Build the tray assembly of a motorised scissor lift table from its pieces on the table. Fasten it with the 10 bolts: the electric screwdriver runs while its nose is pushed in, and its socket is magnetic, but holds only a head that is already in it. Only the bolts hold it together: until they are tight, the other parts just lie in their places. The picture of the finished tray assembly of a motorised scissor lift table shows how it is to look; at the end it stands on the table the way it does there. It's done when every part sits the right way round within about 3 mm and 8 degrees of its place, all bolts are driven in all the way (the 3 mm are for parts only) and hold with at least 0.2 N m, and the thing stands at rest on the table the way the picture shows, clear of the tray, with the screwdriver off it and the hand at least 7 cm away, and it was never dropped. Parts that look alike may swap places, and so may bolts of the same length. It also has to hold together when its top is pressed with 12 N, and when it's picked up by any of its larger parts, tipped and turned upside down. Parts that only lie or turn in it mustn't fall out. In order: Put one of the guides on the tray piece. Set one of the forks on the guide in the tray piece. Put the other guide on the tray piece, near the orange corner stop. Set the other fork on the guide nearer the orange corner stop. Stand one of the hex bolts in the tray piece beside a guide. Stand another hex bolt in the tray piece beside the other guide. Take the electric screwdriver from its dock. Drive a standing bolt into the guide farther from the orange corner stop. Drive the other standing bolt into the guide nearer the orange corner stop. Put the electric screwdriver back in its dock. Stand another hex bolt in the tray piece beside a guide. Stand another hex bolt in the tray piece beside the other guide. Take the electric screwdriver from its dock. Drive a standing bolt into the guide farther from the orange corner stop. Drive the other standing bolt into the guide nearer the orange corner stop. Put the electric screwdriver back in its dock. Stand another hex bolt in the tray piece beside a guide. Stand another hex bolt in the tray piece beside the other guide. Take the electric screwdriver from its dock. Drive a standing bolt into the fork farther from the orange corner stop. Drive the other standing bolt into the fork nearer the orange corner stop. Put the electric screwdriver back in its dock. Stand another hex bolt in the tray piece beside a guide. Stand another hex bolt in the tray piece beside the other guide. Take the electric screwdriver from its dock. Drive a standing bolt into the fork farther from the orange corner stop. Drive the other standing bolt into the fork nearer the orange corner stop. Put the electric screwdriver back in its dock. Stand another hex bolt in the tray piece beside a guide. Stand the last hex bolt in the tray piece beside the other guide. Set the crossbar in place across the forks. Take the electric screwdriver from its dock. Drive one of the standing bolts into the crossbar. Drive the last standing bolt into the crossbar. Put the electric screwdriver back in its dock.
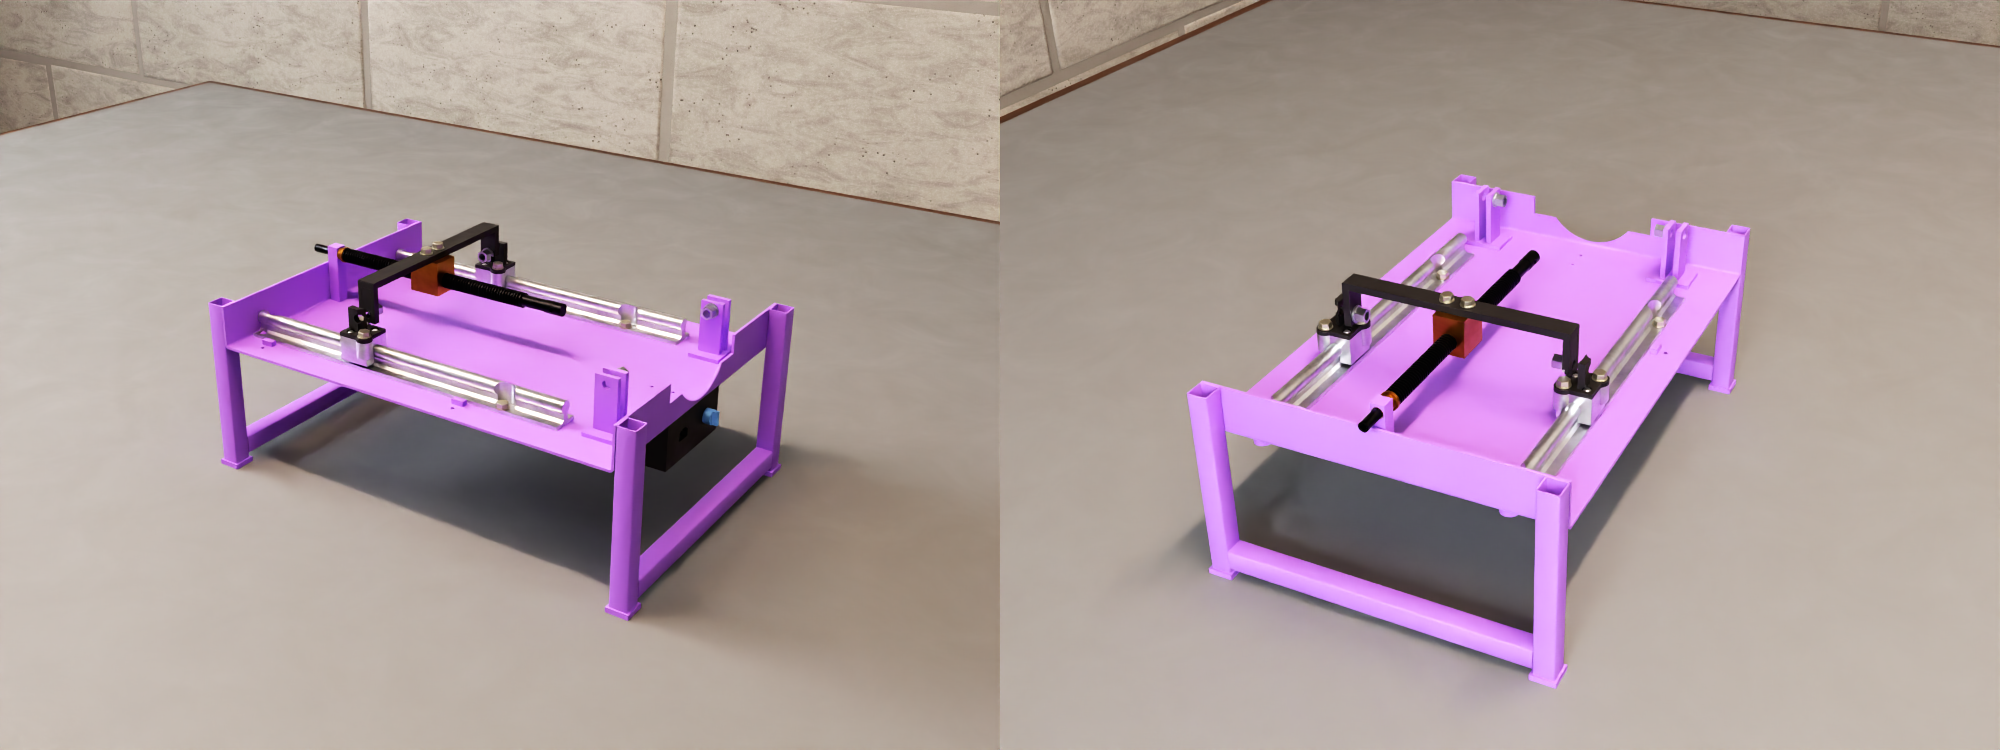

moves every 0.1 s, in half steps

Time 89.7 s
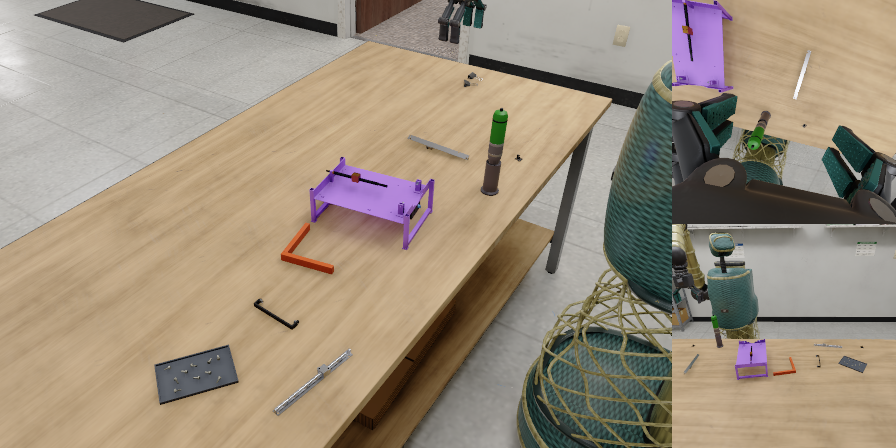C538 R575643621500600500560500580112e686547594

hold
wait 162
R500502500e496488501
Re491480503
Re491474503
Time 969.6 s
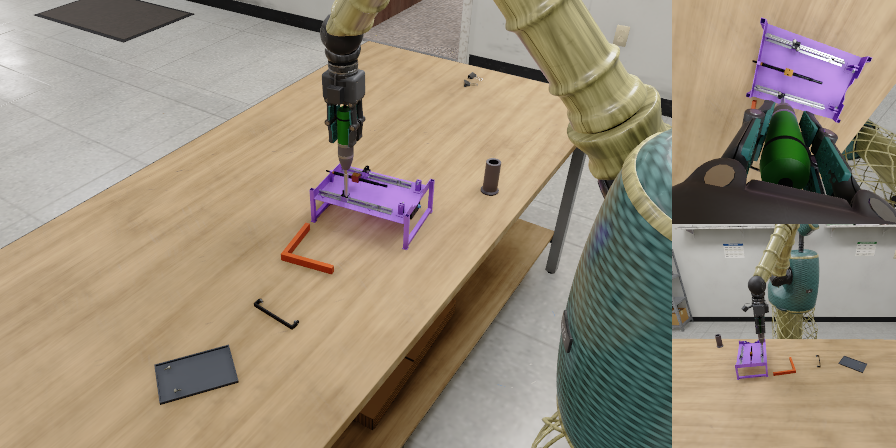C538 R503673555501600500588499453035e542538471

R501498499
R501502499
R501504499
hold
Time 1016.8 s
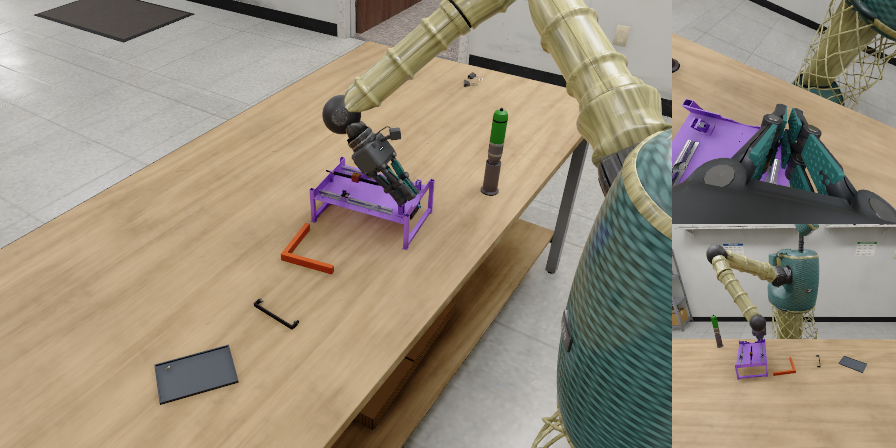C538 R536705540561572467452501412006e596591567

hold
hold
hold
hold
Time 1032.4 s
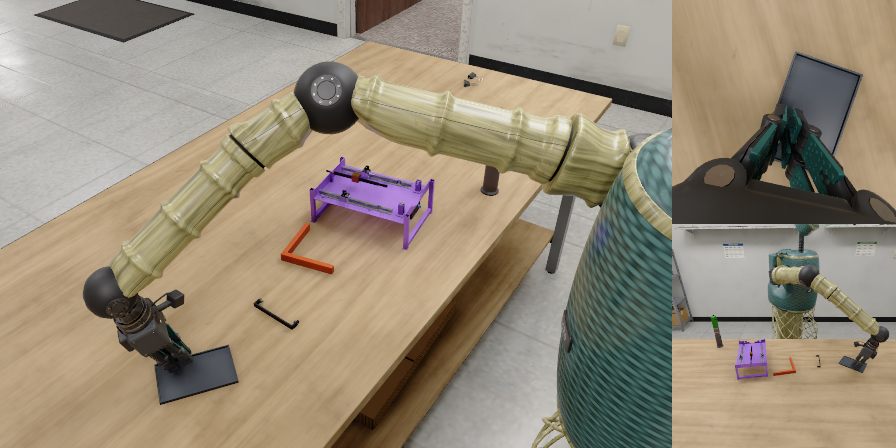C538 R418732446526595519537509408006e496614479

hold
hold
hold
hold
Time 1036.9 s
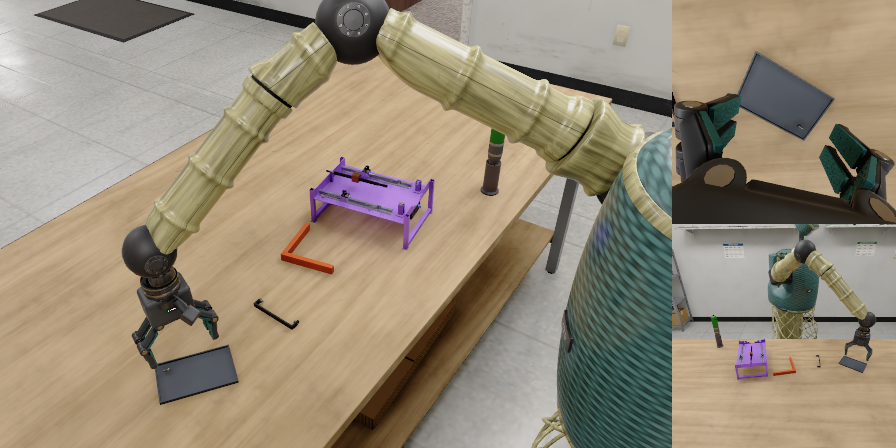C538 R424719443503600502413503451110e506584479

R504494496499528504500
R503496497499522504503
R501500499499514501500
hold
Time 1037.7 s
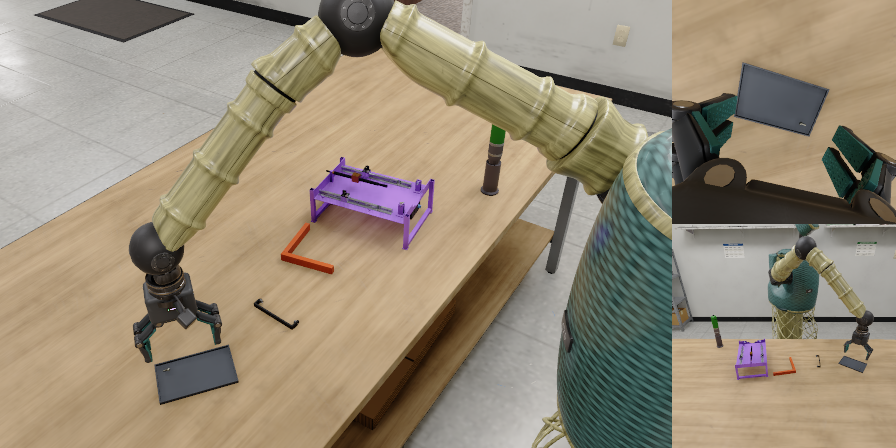C538 R424718442500600500405500468112e507581477

hold
hold
hold
hold
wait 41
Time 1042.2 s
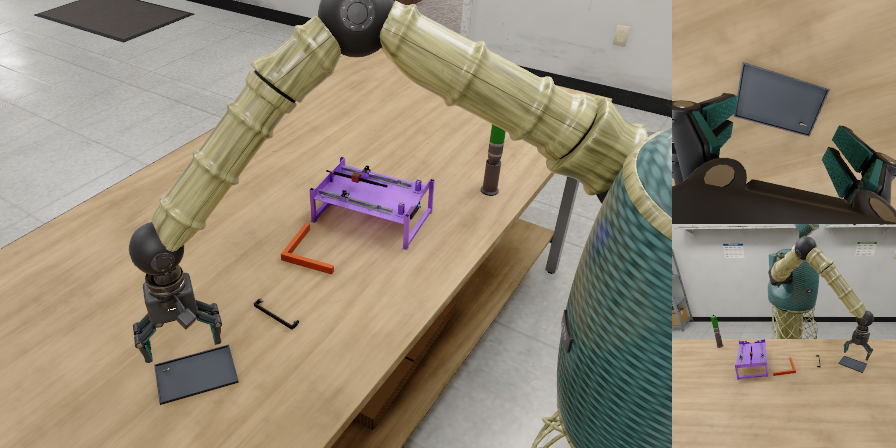C538 R424718442500600500405500468112e507581477

R500500500500498500497
R500500500499494499500
R499500501500486497492
R497502500500478494500
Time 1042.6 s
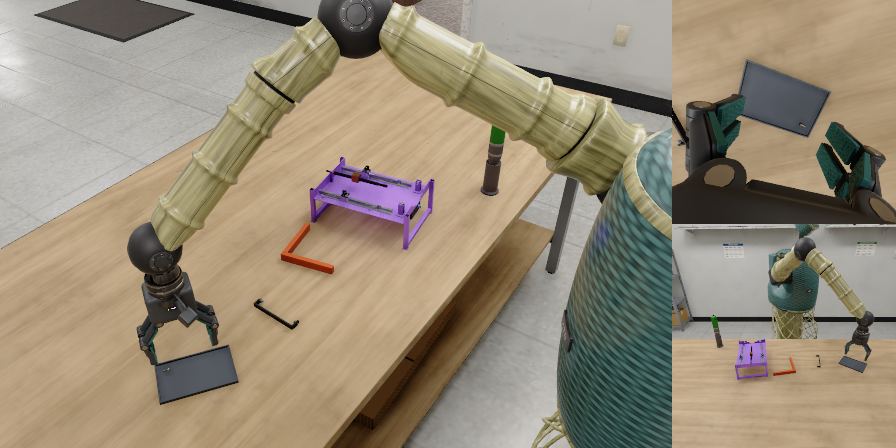C538 R424718443502600500408502461100e507582478

R494502497499472493487
R492502500497464491500
R492504500496454487480
R492504500495446486500
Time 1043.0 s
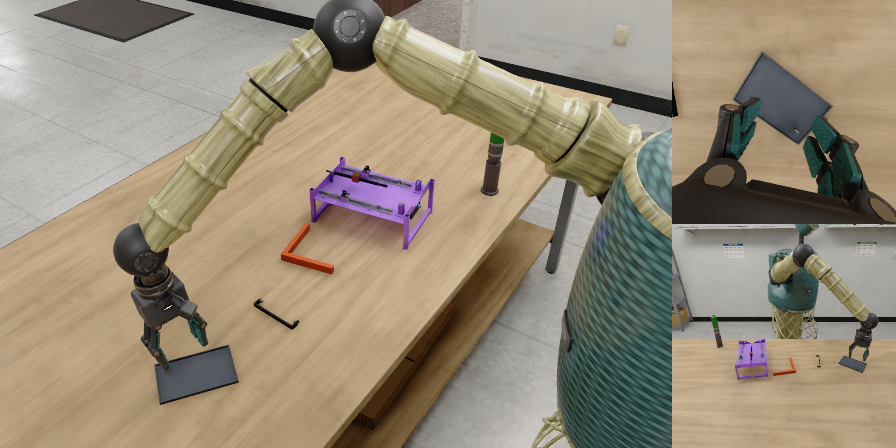C538 R423719442509600499422507438067e505589483

R492506500492442486477
R490506501490440484500
R490508501488440484482
R492512500486446486500
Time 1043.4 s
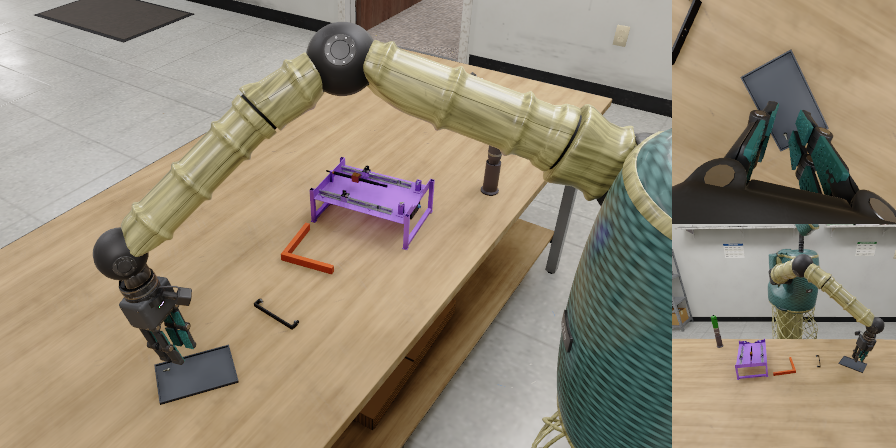C538 R420721443522597498463507407028e501601486

R493514501489454488490
R494518500490460490500
R494522497492468491496
R496524501493478493500
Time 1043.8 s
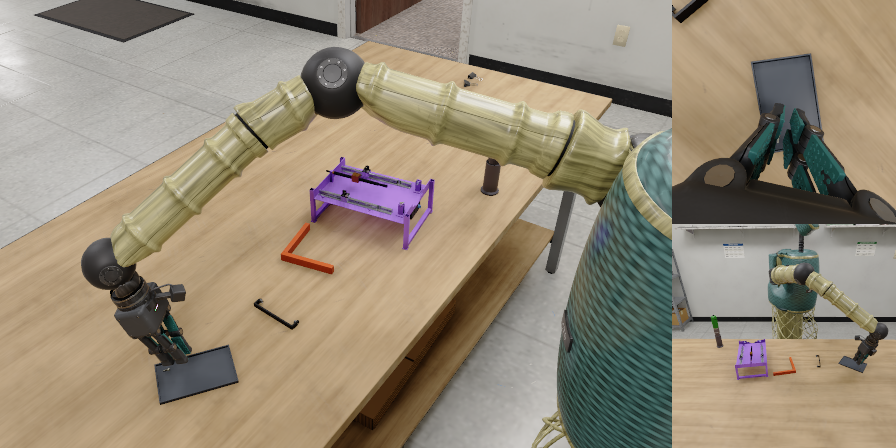C538 R419725443530595499491502400011e498611486

R499524501494486497500e494532503
R500522500497492500500
R500518500
R499510499
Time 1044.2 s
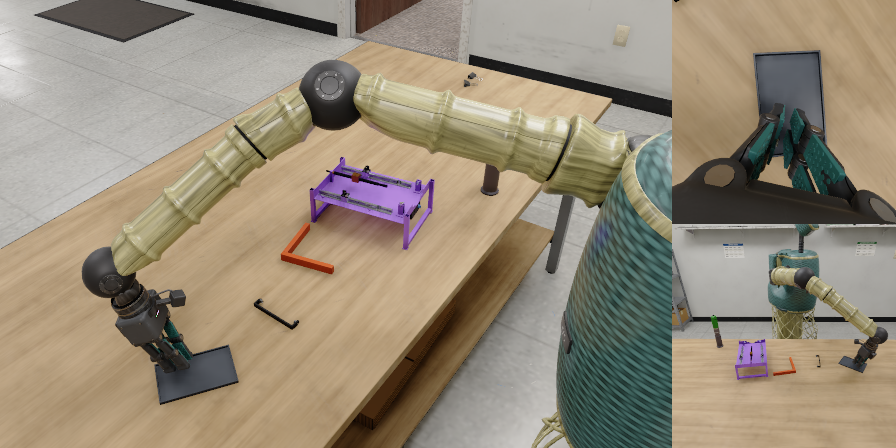C538 R419729443531595498496500400011e497616486

R499506499
R500502500
hold
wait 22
R501500501
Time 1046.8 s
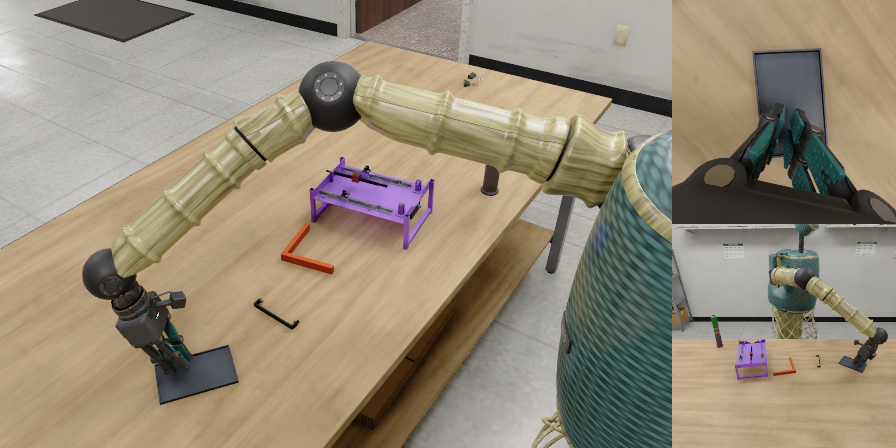C538 R419730443531595498496500400011e497617486

R501502501
R500504500
R499506499
R500508500
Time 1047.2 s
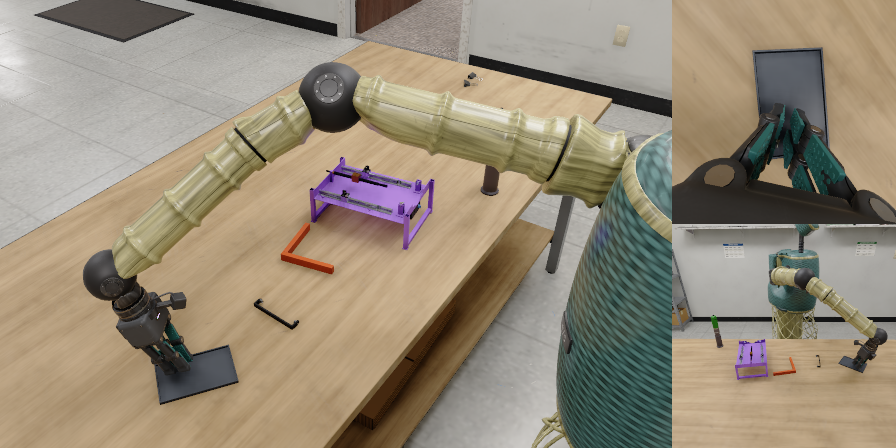C538 R419731443531595498496500400011e497617485

R500508500
R500508500
R500508500
R500500500
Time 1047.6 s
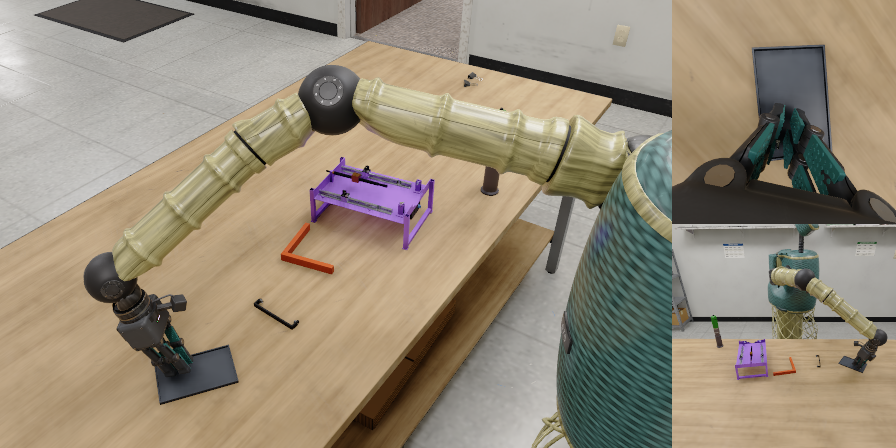C538 R418732443531595498496500400011e497618485

hold
hold
hold
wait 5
R501500499500500500494
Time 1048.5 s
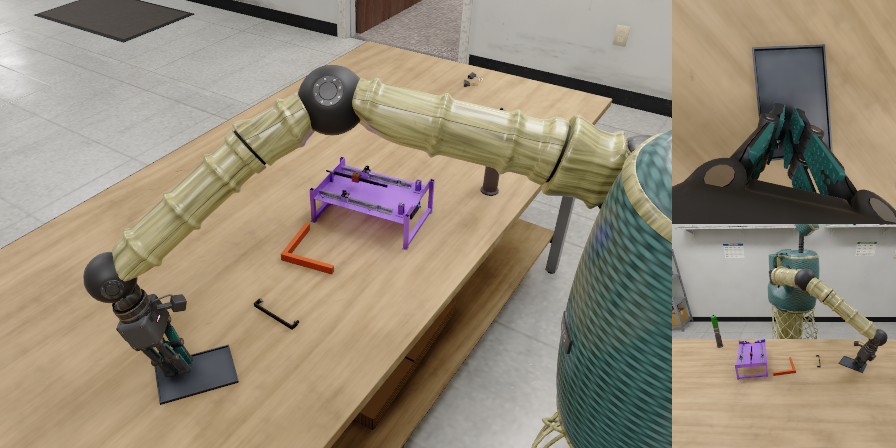C538 R418732443531595498496500400011e497618485

R501500499500500500494
R501500499500500500495
hold
hold
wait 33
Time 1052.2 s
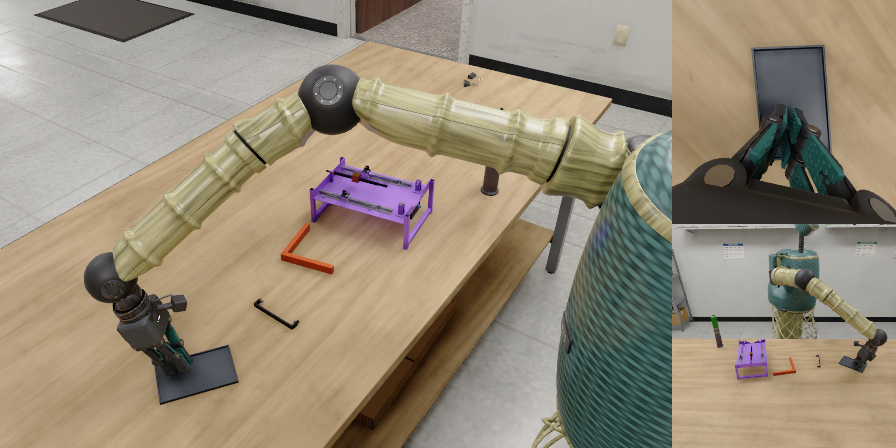C538 R419732443531595498496500400006e497618485

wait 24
R501498501
R501494501
R503486503503502500500
R507478507504508501500
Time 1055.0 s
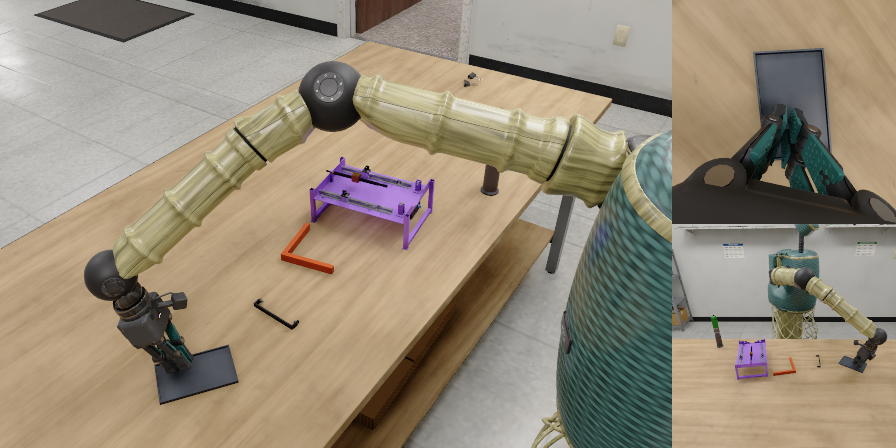C538 R419730443531595499494501400006e497617486

R514470514506514503500
R522462520508520506500
R529454527510526507500
R539448535513534510500
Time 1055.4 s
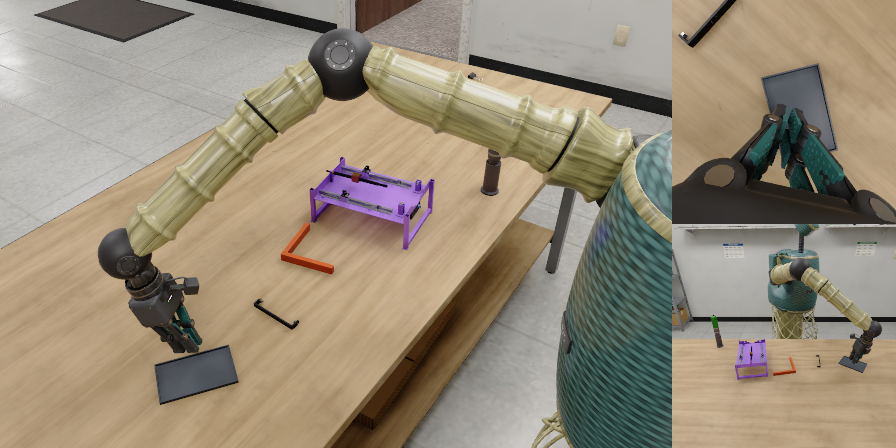C538 R425722449526597501476507403006e502605490

R546444542514540512500
R550440549515546513500
R551440556517550514500
R553440558515552516500
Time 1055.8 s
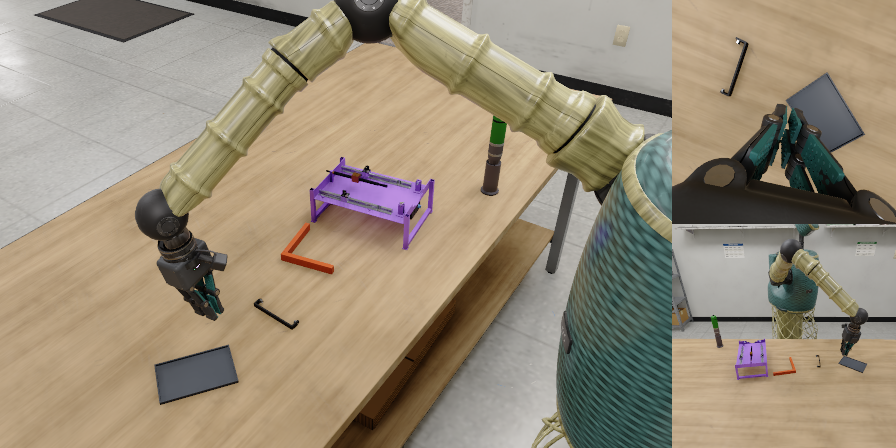C538 R436709460515599505442513419006e513583497

R557440559512554516500
R560444556511554517500e570408513
R560450556511554517500
R561456561510554519500
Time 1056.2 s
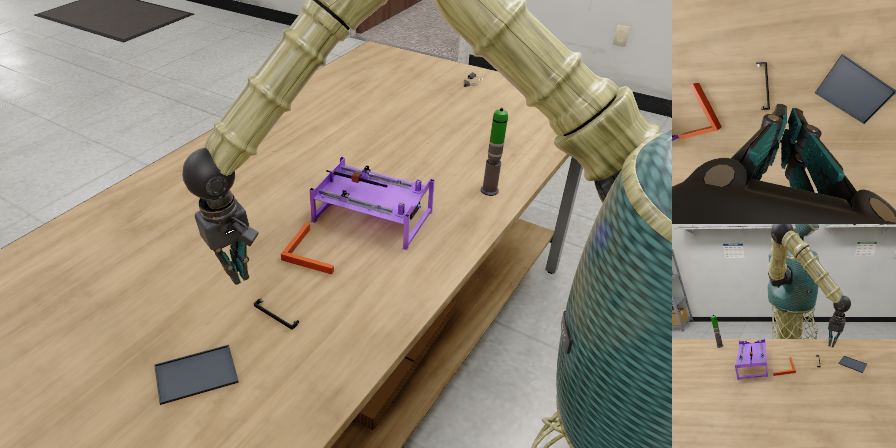C538 R449697473504600509413508451006e529562499

R561460563508552520500
R564464566507552519500
R565468571504554518500
R568472571502554520500
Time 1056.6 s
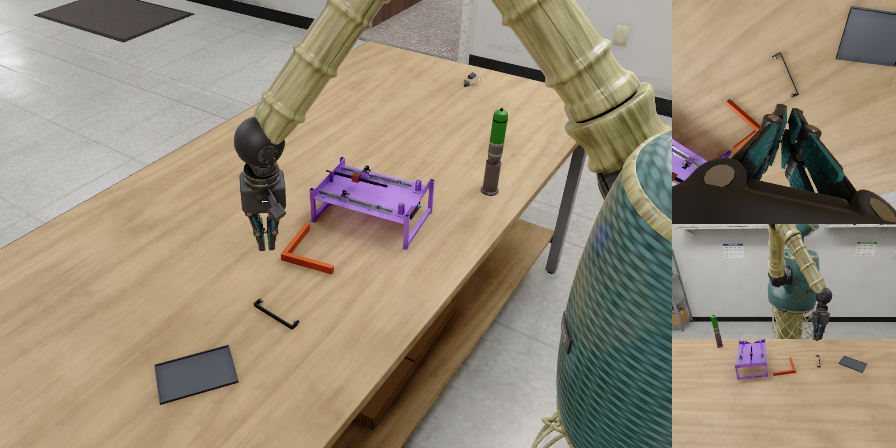C538 R462691486494599513401496485006e545545496

R571474571504552521500
R572476572501552521500
R571478574500552523500
R568480573498552524500
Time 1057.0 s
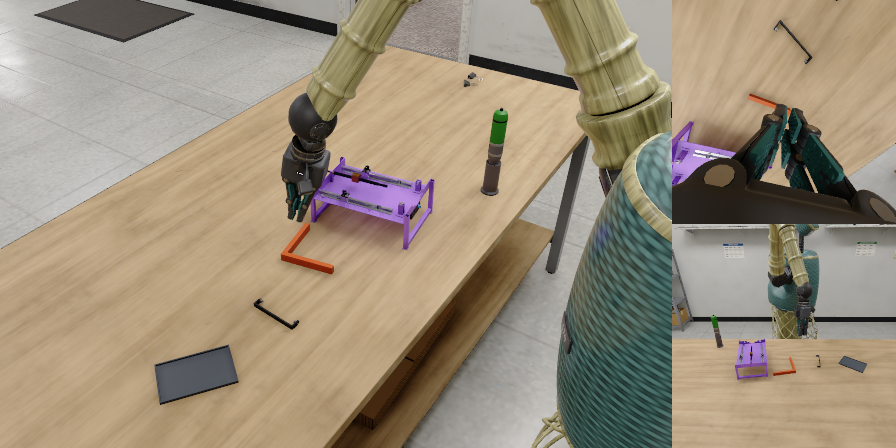C538 R478685502482597518406478525006e558532487

R565480573495552524500
R565480573495552524500
R564482575492550524500
R559484573491550525500
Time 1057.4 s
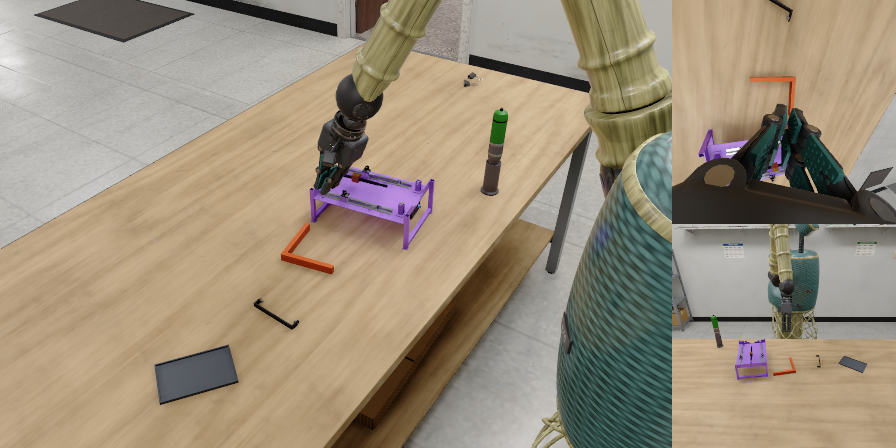C538 R493681519471593522429464560006e568525480

R561488575491550525500
R562492573490548527500
R565496571488548528500
R568502571487548527500
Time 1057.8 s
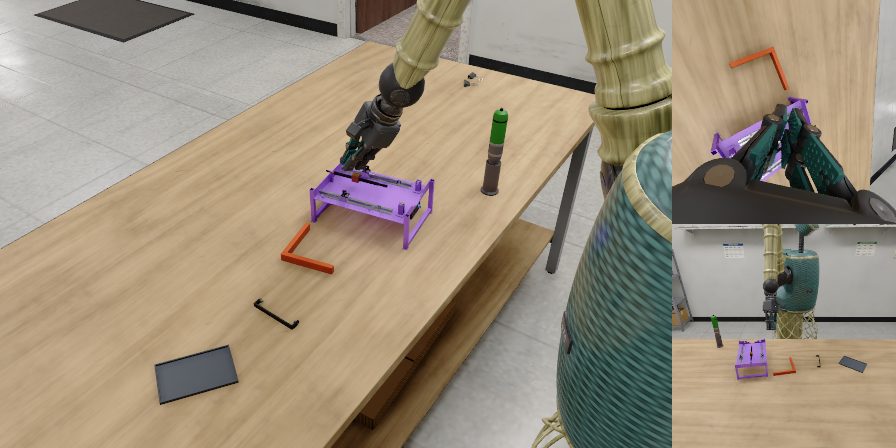C538 R509679537460587527470459586006e575523484

R571510568485546528500
R574518565484546529500
R574528562481546529500
R568534559481544529500
